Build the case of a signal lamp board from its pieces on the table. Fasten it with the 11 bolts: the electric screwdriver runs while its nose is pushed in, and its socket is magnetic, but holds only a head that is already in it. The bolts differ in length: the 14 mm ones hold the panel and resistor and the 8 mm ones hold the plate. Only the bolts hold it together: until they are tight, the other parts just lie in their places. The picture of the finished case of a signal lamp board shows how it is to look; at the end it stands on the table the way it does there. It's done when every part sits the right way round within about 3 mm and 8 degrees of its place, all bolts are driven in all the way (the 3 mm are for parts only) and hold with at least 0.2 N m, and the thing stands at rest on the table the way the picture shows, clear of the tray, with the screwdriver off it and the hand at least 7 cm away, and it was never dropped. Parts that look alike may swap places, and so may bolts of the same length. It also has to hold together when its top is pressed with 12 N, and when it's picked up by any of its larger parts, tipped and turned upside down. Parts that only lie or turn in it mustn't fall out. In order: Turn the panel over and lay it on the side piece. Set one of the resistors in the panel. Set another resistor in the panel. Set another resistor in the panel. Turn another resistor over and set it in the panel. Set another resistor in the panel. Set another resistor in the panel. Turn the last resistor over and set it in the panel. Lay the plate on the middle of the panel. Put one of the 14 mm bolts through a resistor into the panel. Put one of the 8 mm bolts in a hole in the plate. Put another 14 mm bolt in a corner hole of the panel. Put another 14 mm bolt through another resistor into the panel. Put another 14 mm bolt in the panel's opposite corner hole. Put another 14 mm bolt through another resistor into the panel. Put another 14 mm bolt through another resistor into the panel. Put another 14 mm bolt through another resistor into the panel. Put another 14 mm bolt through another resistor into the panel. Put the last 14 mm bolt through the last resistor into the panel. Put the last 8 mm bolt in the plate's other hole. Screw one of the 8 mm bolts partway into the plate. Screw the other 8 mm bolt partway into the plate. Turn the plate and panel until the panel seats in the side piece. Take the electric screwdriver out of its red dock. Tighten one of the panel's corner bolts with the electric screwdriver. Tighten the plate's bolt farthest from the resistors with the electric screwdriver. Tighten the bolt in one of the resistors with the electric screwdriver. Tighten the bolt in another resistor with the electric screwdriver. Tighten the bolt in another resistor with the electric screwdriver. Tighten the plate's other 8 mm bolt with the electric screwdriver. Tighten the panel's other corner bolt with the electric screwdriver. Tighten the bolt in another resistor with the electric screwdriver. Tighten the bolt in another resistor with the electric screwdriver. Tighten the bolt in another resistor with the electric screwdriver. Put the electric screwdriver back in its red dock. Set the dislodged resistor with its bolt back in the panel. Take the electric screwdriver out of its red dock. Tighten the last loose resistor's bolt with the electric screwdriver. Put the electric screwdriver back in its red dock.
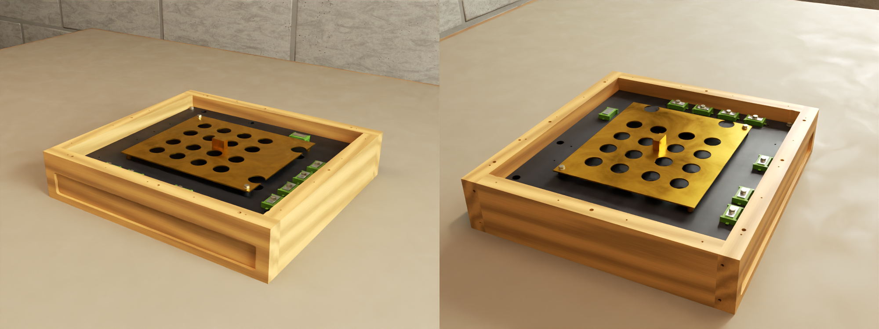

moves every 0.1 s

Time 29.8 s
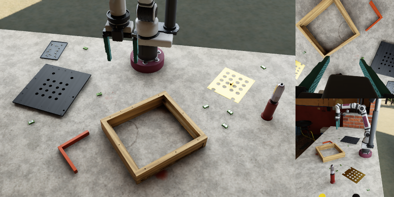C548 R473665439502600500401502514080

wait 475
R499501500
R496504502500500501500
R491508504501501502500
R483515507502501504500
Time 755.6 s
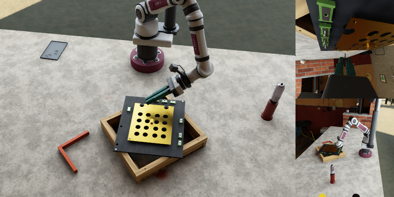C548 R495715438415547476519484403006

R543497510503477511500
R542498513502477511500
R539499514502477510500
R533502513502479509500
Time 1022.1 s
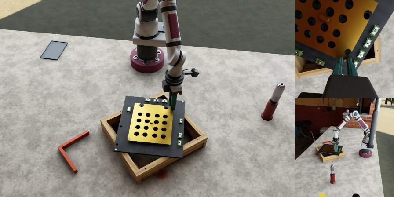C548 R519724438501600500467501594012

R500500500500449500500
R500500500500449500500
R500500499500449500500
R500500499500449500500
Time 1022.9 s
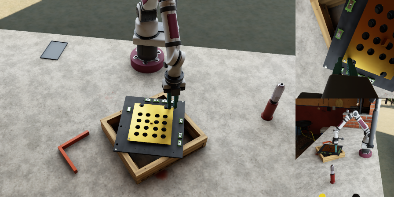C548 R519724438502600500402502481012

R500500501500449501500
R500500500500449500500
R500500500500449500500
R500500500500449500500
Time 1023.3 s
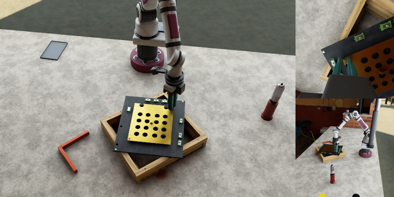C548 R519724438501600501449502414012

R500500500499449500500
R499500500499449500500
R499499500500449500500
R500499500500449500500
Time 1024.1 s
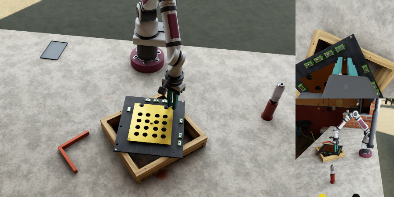C548 R519724438501600501583500444012

R500500500500468500500
R500500500500488500500
hold
R500500500499500500494
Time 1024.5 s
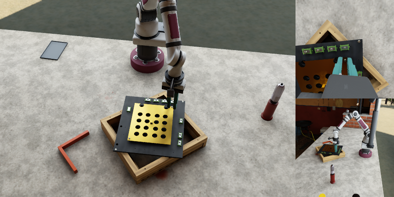C548 R519724438500600501595500470012

hold
hold
R500500500
hold
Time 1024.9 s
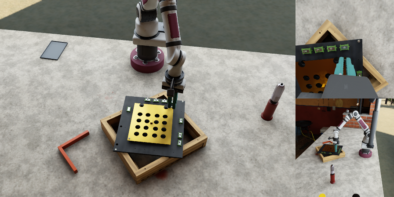C548 R519724438500600500595500470006

hold
hold
hold
R500500500501503500500
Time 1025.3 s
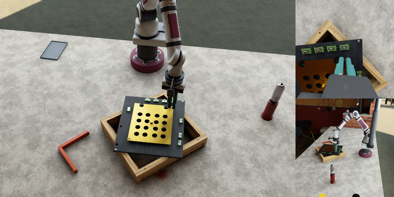C548 R519724438500600500595500470006

R500501500501520500500
R500501500500541500500
R500501500500552500500
R500501500500555500500
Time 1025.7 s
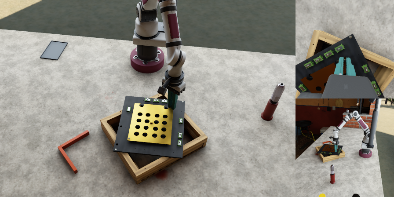C548 R519724438501600501569500428006

R500501500500555500500
R500501500500555500500
R500501500500555500500
R500501500500555500500
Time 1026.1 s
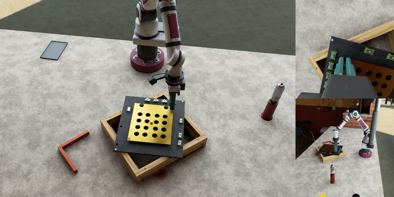C548 R519724438501600501506501400006

R500501499501555500500
R500501499501555500500
R500501499500555500500
R500501499499555500500
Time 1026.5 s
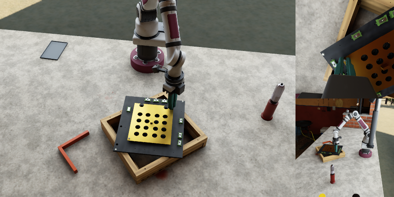C548 R519724438501600502432502427006

R500501499500555500500
R500501499500554500500
R500501499500554500500
R500501499500555500500
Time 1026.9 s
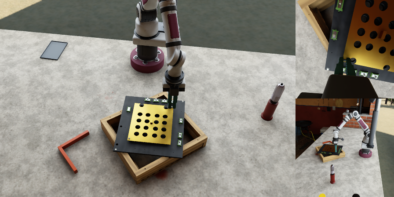C548 R519724438501600501400501498006

R500501499500555500500
R500501499499555500500
R500501500499555500500
R500501500499555500500
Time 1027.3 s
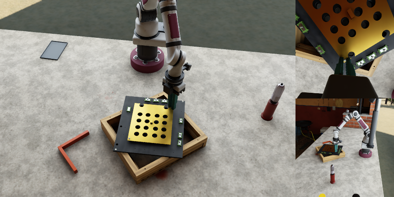C548 R519724438501600500437501578006

R500501500500555500500
R500501500500554499500
R500501500500555499500
R500501500500555500500
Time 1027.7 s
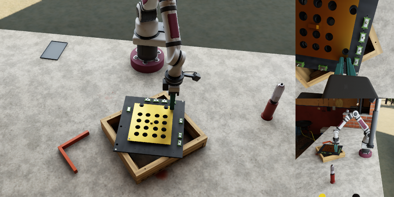C548 R519724438501600500513500599006

R500501500500554500500
R500501500500555500500
R500501500500555500500
R500501500500552500506
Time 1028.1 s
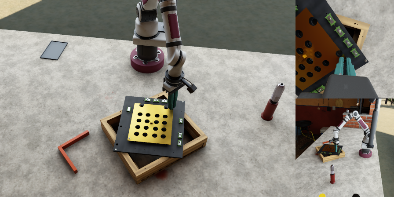C548 R519724438500600500581500559006

R500500500500534500500
R500500500500513500500
R500499499
R500499499500500500500
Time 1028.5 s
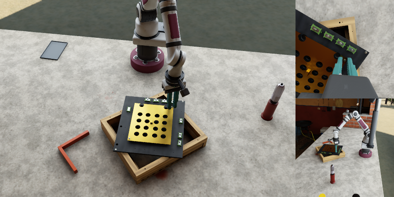C548 R519724438500600500595499532012

hold
R500500500
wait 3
R500500500500499500500
R500500500500482500500
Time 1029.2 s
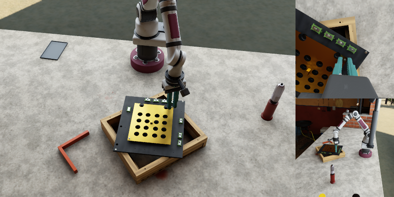C548 R519724438500600500594499535012

R500500501499460500500
R500500501499449500500
R500500500500446500500
R500500500500445500500
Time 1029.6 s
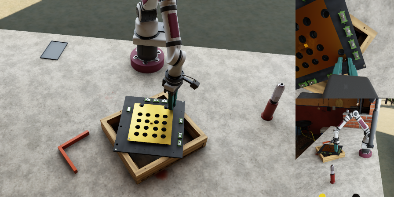C548 R519724438501600499554500584012

R500501500500446500500
R500500500500446501500
R500500500500445501500
R500500500500445500500
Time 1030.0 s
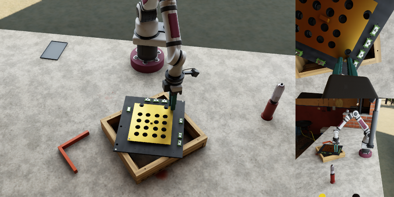C548 R519724438501600499466501594012

R500500500500446500500
R500500500500446500500
R500500501500446500500
R500500501500445500500
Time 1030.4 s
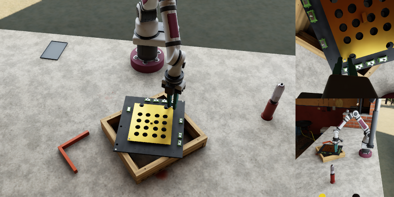C548 R519724438502600500414502550012

R500500500500445500500
R500500499500446501500
R500500500500446501500
R500500500500445500500
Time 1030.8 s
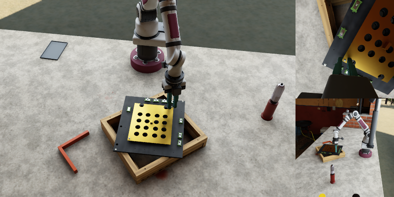C548 R519724438501600501404502472012

R500500500500445500500
R500500500499446500500
R500500500499446500500
R500500500500446500500
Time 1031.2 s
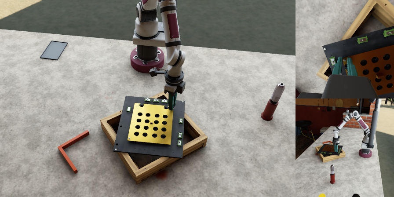C548 R519724438501600501463501407012

R500500500500446501500
R500500500500445500500
R500500500500445500500
R500500500499446500500
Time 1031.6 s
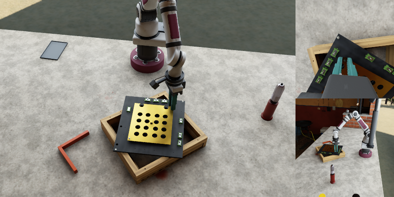C548 R519724438500600501542501409012

R500500500499446500500
R500500499500445500500
R500500499500447500500
R500500500500464500500
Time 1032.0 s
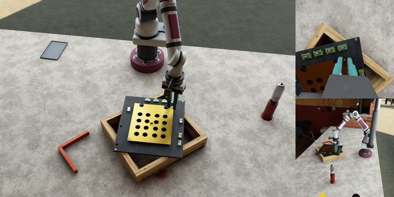C548 R519724438500600501593500464012

R500499500500485500500
hold
R500500500500500500494
hold
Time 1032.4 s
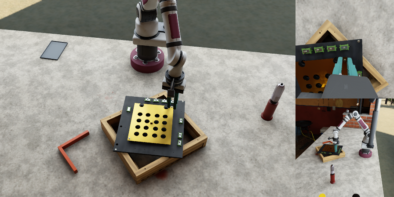C548 R519724438500600501595500470012

hold
hold
hold
hold
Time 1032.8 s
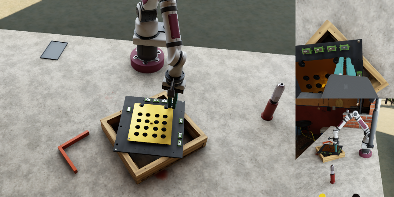C548 R519724438500600501595500470006

hold
hold
R500500500500502500500
R500500500500518500500
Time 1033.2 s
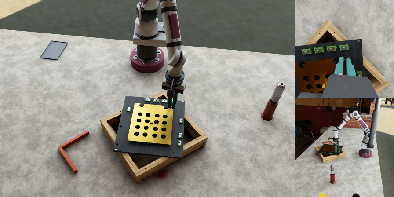C548 R519724438500600501594500466006

R500501500500539500500
R500501500500552500500
R500501500500554500500
R500501500500554500500
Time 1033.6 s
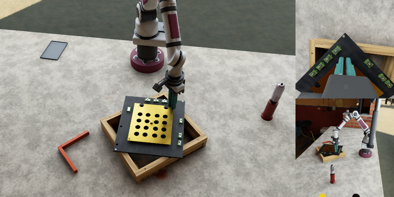C548 R519724438500600501547501412006

R500501500500555500500
R500501500500555500500
R500501500500555500500
R500501500500554500500
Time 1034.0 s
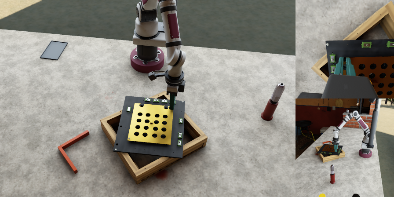C548 R519724438501600501468501405006

R500501500500554500500
R500501500501554500500
R500501500501554499500
R500501500500555500500
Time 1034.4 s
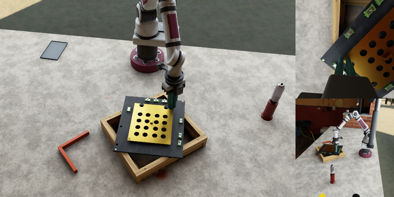C548 R519724438502600501414502449006

R500501500500555500500
R500501500500554500500
R500501500500554500500
R500501500500554500500
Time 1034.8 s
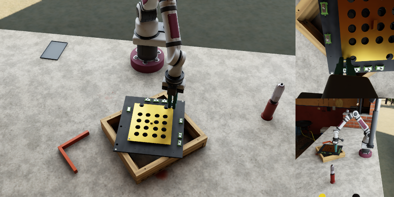C548 R519724438501600500407501536006

R500501500500555499500
R500501500500555499500
R500501500500554500500
R500501500500554500500
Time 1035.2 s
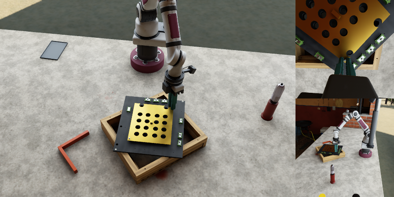C548 R519724438501600500461500592006

R500501500500554500500
R500501500500555499500
R500501500500555500500
R500501500500555500500
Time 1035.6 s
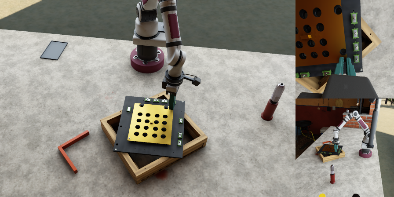C548 R519724438500600500540500592006

R500501500500555500500
R500501500500554500500
R500501500500553500506
R500501500500537500500
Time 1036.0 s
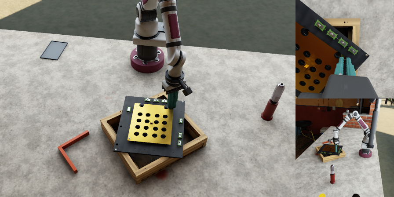C548 R519725438500600500593499537012

R500500500
R500499500
R500499500499500500500
hold
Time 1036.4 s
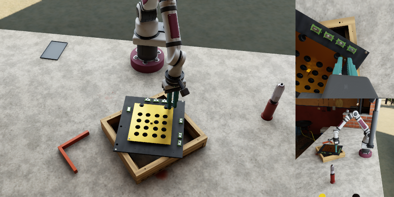C548 R519724438500600500595500532012

hold
hold
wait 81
R500495500
R499487500
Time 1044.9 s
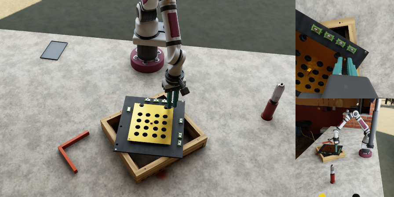C548 R519723438500600500595500532012

R497483497501494500500
R495483494501484500500
R492488491501474500500
R489495490501467501500
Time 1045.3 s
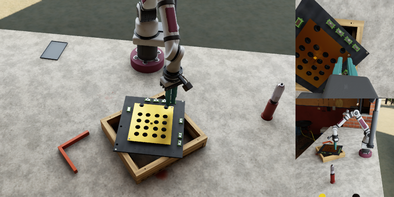C548 R516717435501600501582499557012

R487499489501462500500
R487500488501461500500
R486500488500461500500
R486500488501460500500
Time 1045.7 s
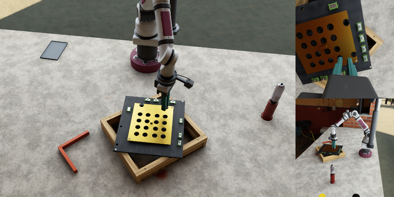C548 R511717430500600502538498593012

R486500488501461499500
R487500488500461499500
R487500488500460499500
R487500488501460499500
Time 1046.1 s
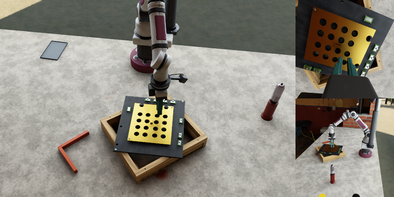C548 R505717425501600503480497598012

R487500487501460499500
R487500487500460499500
R486500487500460499500
R486499488500461499500
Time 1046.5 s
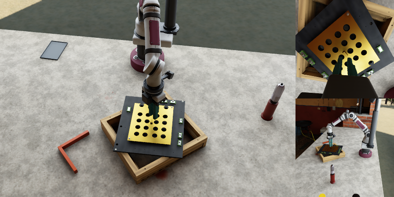C548 R499717420501600504429498570012

R486500488500461499500
R487500488499460498500
R487500488499460498500
R487500487499460499500
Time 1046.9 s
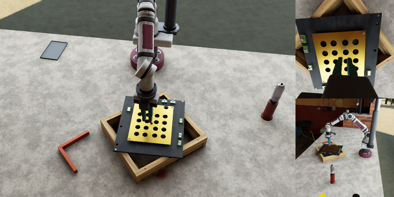C548 R494717414502600504402501519012

R487501487499459499500
R487501488499460499500
R487501488499460499500
R487500487499460499500
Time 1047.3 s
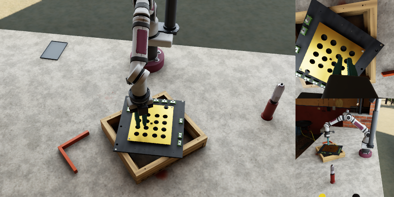C548 R489717410502600504406503467012

R487500487499460499500
R486500487498460500500
R486500487498459500500
R486501488499459500500
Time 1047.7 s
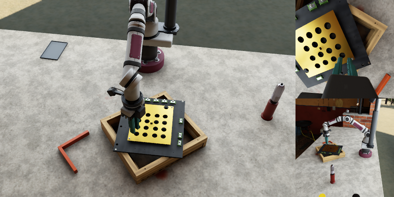C548 R482717403501600503447503415012

R487502488498463500500
R489504489498468500500
R493507493499478500500
R497510496499490500500
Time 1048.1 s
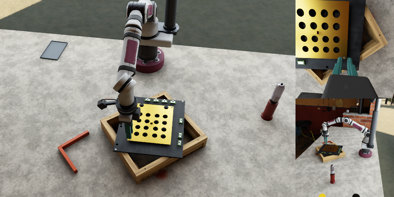C548 R479719400501600502483502401012

R499509499
hold
R500500500500500500500
hold
hold
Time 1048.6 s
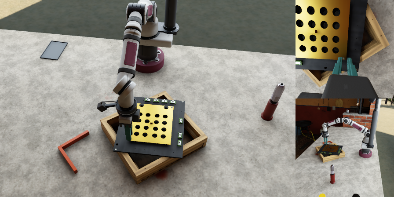C548 R478721400501600501485501401012

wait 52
R500501500
R500502500
R500503501
R500504501
